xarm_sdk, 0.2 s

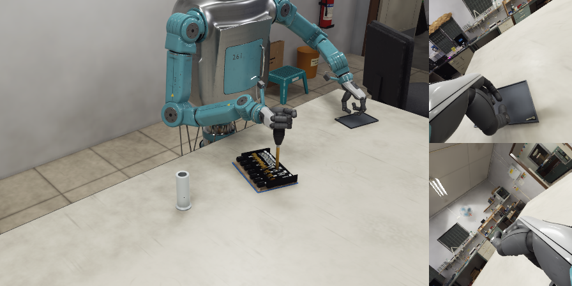R 583 -200 212, 87 50 6, 50 -87 3, 0, tips 36 63 103, 20 35 72, 6 33 71. L 452 320 20, 6 -16 -98, -98 -20 -3, 3, tips 18 -34 106, 18 -60 108, 7 -43 74. Base. Camera 1350 -1232 823, -65 58 -48, 67 75 0
right.set_servo_cartesian([583.3, -200.1, 212.4, 23.0, -86.0, -173.2])
right.set_gripper_position(0)
right.move_thumb(35.9, 62.8, 102.6)
right.move_index(19.6, 34.5, 72.2)
right.move_middle(5.7, 33.5, 71.3)
left.set_servo_cartesian([452.1, 319.6, 20.3, -178.2, -10.0, -78.9])
left.set_gripper_position(22)
left.move_thumb(17.7, -34.1, 106.2)
left.move_index(18.4, -60.1, 108.1)
left.move_middle(6.7, -43.1, 74.3)
base.move(0.0, 0.0, 0.0)

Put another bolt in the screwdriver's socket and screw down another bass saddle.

right.set_servo_cartesian([583.3, -200.3, 210.4, 20.7, -85.9, -170.9])
right.move_thumb(34.0, 65.4, 101.3)
right.move_index(21.9, 44.6, 56.3)
right.move_middle(4.7, 44.5, 57.3)
left.set_servo_cartesian([452.3, 319.5, 20.3, -178.3, -9.9, -78.9])
left.set_gripper_position(20)
left.move_thumb(17.7, -33.9, 106.2)
left.move_index(18.4, -60.2, 108.2)
left.move_middle(6.7, -43.2, 74.4)
